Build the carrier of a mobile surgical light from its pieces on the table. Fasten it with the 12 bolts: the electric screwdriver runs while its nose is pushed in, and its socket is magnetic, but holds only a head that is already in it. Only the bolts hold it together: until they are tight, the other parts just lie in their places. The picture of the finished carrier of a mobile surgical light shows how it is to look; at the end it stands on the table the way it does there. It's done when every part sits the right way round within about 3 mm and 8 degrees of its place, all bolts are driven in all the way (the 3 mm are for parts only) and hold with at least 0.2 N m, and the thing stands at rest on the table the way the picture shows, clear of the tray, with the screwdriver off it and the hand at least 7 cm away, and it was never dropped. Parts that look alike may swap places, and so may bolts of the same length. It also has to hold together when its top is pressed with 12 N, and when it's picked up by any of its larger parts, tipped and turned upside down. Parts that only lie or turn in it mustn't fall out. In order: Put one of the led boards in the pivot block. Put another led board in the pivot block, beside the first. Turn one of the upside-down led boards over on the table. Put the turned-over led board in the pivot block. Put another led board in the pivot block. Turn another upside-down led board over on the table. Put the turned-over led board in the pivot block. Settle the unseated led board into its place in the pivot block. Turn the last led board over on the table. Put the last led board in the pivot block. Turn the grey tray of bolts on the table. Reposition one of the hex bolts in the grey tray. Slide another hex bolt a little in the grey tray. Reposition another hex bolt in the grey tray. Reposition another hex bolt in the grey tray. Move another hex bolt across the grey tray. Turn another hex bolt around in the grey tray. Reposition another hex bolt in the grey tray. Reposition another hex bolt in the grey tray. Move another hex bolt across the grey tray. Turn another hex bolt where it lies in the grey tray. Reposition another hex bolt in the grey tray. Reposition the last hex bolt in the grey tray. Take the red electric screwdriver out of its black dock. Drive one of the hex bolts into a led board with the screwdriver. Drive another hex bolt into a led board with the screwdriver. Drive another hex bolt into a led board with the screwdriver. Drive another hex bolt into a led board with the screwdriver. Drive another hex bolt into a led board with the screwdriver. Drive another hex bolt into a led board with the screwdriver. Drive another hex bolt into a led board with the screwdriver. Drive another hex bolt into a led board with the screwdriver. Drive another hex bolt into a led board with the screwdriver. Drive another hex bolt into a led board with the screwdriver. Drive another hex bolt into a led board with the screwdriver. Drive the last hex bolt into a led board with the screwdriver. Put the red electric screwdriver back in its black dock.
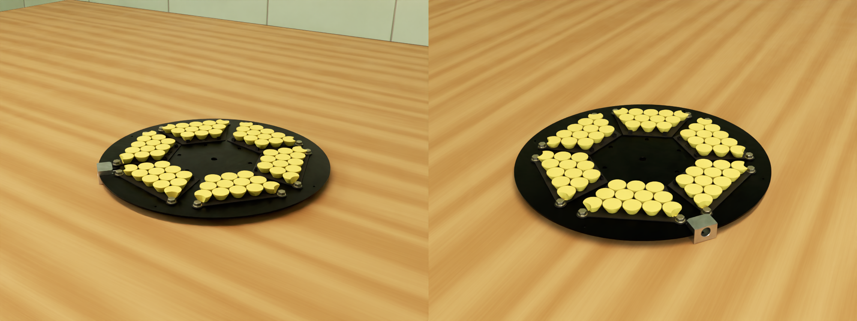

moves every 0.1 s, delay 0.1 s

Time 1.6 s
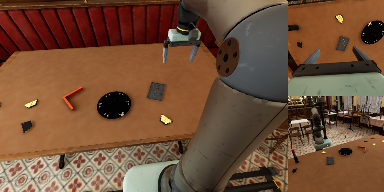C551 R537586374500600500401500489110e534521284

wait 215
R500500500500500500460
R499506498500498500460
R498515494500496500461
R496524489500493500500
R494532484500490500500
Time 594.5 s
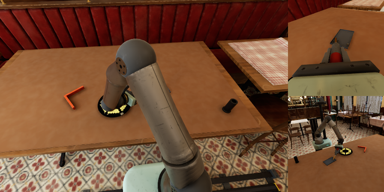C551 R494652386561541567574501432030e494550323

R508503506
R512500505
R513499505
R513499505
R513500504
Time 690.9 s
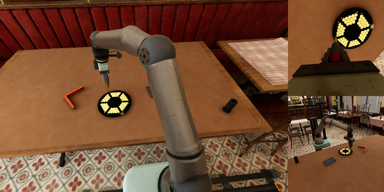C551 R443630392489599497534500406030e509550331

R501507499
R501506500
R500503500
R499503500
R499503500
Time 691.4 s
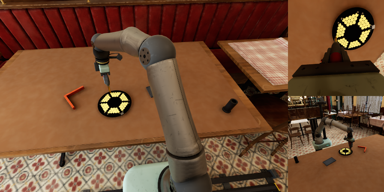C551 R443633392489599497534500406030e509551331

hold
hold
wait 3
R500503500
R500506500
R499508500
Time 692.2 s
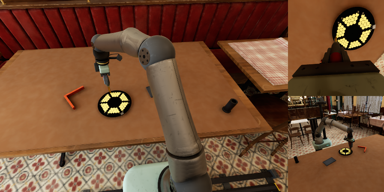C551 R443634392489599497534501406030e508551332

hold
hold
R500505500
hold
hold
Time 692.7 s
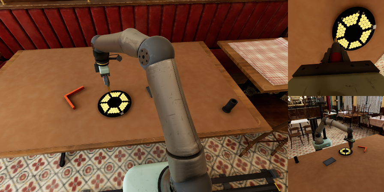C551 R443635392489599497534501406030e508551332

hold
hold
hold
hold
R500503500
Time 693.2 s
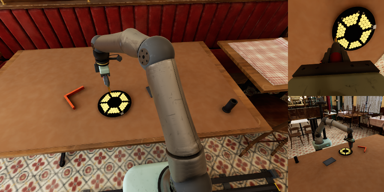C551 R443635392489599497534501406030e508551332

R500500500
R500499500
hold
R500501500
hold
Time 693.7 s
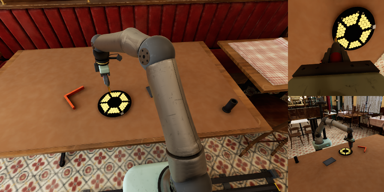C551 R443634392489599497534501406030e508551332

hold
hold
R500504500
R501509498501500501500
R502513497502500501500
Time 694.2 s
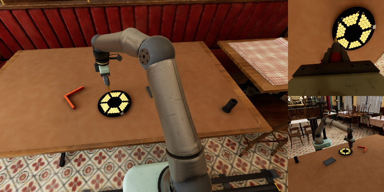C551 R443635392488599498534502406030e509550331

R502515497502500501500
R501518498501500500500
R502520498501500500500
R502521498
R502521499499500500500
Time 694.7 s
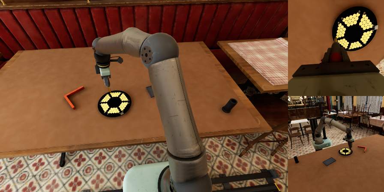C551 R443635391486599502533507406030e510548330

R501521500
hold
hold
hold
hold
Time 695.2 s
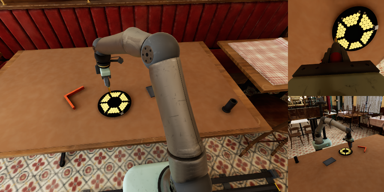C551 R443635391486599502533507406030e510548330

hold
hold
hold
hold
hold
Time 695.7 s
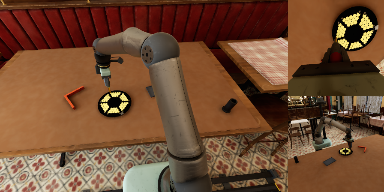C551 R443636391486599502533507406030e510548330

hold
hold
hold
hold
hold
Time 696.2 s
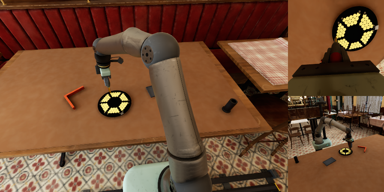C551 R443636391486599502533507406030e510548330

hold
hold
hold
hold
hold
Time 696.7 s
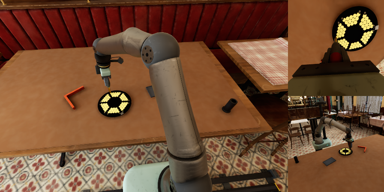C551 R443636391486599502533507406030e510548330

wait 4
R501517500
R500512500
R500507500
R500502500
R500498499
R500498500
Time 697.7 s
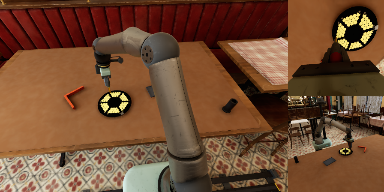C551 R444635391487599501533506406030e510548329

R499500500500500499500
R497499499502500497500
R494500497504500494500
R491501494506500491500
R489501492507500488500
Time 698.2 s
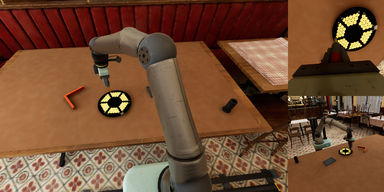C551 R442635390494600505534507406030e505548327

R488502492508500487500
R488502493508501488500
R489502494507501489500
R492503495506500491500
R495503496504500494500
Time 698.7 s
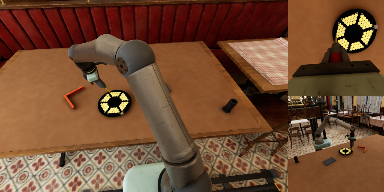C551 R436636386517597520535513407030e491550321

R498499498502500497500
R499494500
R500489500500500499500
R500487500
R499490500
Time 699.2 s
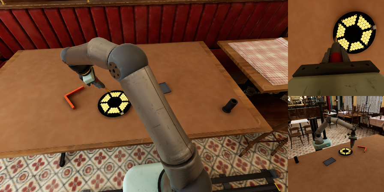C551 R435633385521595523536514408030e490550320

R500494500
hold
hold
hold
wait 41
R502499500500501500500
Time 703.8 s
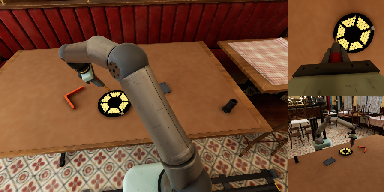C551 R435631385521595523536514408030e490550320

R510497499500503501500
R520495499499506501500
R532492499499510502500
R541490499498513502500
R547488498498514503500
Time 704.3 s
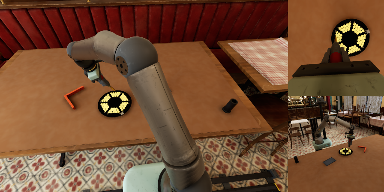C551 R448628385521596518522513403030e498543318

R548489498498515503500
R549489498498515503500
R550489499499515503500
R551489498499515503500
R551489496499515503500
